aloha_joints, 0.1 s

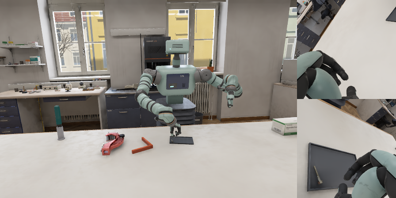R joints 70 31 -56 52 137 -105 -65, 540 -110 48, 0 0 -100, -58 82 0, 2, tips 15 29 91, 15 50 92, 6 36 62. L joints 14 59 5 136 91 -102 54, 407 289 178, 0 0 -100, -94 35 0, 7, tips 15 -25 91, 15 -54 92, 5 -36 62. Torso joints 220. Base. Camera 1520 -327 515, -97 6 -22, 7 100 -3
[0.251, 1.036, 0.096, 2.375, 1.590, -1.789, 0.946, 0.09, 0.015, -0.025, 0.091, 0.015, -0.054, 0.092, 0.005, -0.036, 0.062, 1.226, 0.539, -0.981, 0.914, 2.393, -1.826, -1.126, 0.02, 0.015, 0.029, 0.091, 0.015, 0.050, 0.092, 0.006, 0.036, 0.062, 0.220, 0.000, 0.000, 0.000]

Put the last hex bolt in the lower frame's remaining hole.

[0.252, 1.036, 0.095, 2.376, 1.590, -1.789, 0.948, 0.09, 0.015, -0.025, 0.091, 0.015, -0.054, 0.092, 0.005, -0.037, 0.061, 1.179, 0.578, -0.980, 1.004, 2.368, -1.791, -1.115, 0.02, 0.015, 0.029, 0.091, 0.015, 0.051, 0.092, 0.005, 0.036, 0.063, 0.220, 0.000, 0.000, 0.000]
